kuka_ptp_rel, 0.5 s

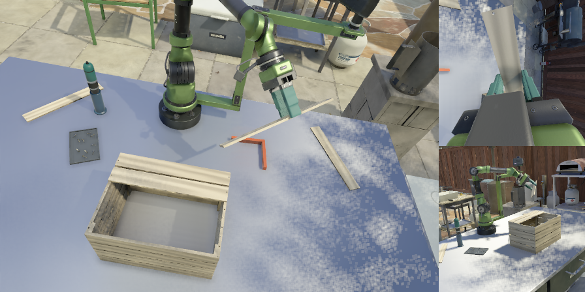R joints -20 -16 29 114 -7 34 -76, 274 336 359, 57 53 -63, 63 22 75, 41. Camera 820 168 840, -64 1 -77, -13 98 12

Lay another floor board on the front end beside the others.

PTP_REL {A1 0.62, A2 -9.74, A3 -5.44, A4 2.96, A5 7.53, A6 -2.55, A7 7.72}
GRIP(31.4)
